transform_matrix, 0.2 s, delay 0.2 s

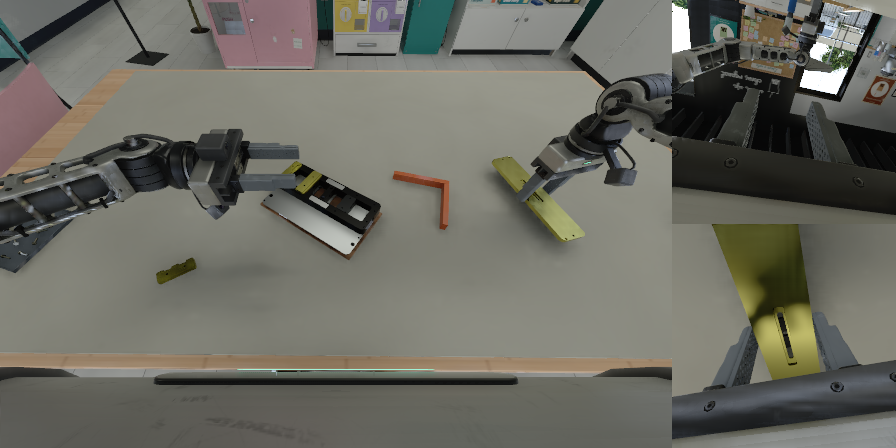R 459 -439 43, 0 0 -100, -26 97 0, 54. L 374 68 200, 0 -100 0, 100 0 0, 48. Base. Head 0 57. Camera 110 0 451, 55 0 -84, 0 -100 0
right matrix: -0.967 -0.255 0.002 0.459 -0.255 0.967 0.001 -0.439 -0.002 0.001 -1.000 0.043; gripper: 0.054
left matrix: 0.002 1.000 0.001 0.374 0.002 0.001 -1.000 0.068 -1.000 0.002 -0.002 0.200; gripper: 0.048
base: 0.000 0.000 0.000
head: 0.000 0.994

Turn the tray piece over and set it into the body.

right matrix: -0.969 -0.247 0.003 0.459 -0.247 0.969 0.028 -0.429 -0.010 0.026 -1.000 0.120; gripper: 0.043
